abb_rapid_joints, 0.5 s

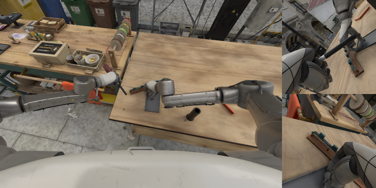R joints 48 43 -88 112 12 -54 72, 537 -57 6, 0 0 -100, 85 53 0, 0, tips 18 41 122, 19 59 123, 7 47 80, -11 43 71. L joints 35 61 -73 108 -26 -9 69, 573 142 90, 42 -24 -88, -40 82 -41, 0, tips 23 -66 114, 22 -45 69, 5 -43 69, -11 -39 64. Torso joints 755. Base. Head 0 58. Camera 124 1 679, 53 0 -85, 0 -100 0
T_ROB_R: MoveAbsJ [47.5,43.0,-88.3,111.8,12.2,-53.8,72.0], vmax, fine, tool0;
T_ROB_R: g_MoveTo 0.0;
T_ROB_R: Set_thumb [18.2,41.4,122.1];
T_ROB_R: Set_index [19.2,59.3,123.3];
T_ROB_R: Set_middle [7.0,46.9,80.1];
T_ROB_R: Set_ring [-10.5,43.4,71.0];
T_ROB_L: MoveAbsJ [34.9,61.1,-73.3,107.5,-25.7,-8.5,68.8], vmax, fine, tool0;
T_ROB_L: g_MoveTo 0.0;
T_ROB_L: Set_thumb [23.0,-66.3,113.9];
T_ROB_L: Set_index [22.0,-45.3,68.5];
T_ROB_L: Set_middle [5.4,-43.0,69.4];
T_ROB_L: Set_ring [-10.7,-39.4,63.9];
Set_torso [754.8];
Set_base [0.0,0.0,0.0];
Set_head [0.0,58.1];

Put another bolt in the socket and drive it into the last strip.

T_ROB_R: MoveAbsJ [47.5,43.0,-88.4,111.7,12.2,-53.8,72.0], vmax, fine, tool0;
T_ROB_R: Set_thumb [18.6,49.1,120.3];
T_ROB_R: Set_index [20.0,52.5,121.2];
T_ROB_R: Set_middle [7.0,47.0,76.2];
T_ROB_R: Set_ring [-10.5,43.4,68.0];
T_ROB_L: MoveAbsJ [35.2,61.2,-73.6,107.7,-25.6,-8.8,68.8], vmax, fine, tool0;
T_ROB_L: Set_thumb [24.0,-70.8,111.1];
T_ROB_L: Set_index [22.0,-46.2,64.6];
T_ROB_L: Set_middle [6.4,-50.9,64.4];
T_ROB_L: Set_ring [-10.7,-47.4,58.0];
Set_base [0.0,0.2,0.0];
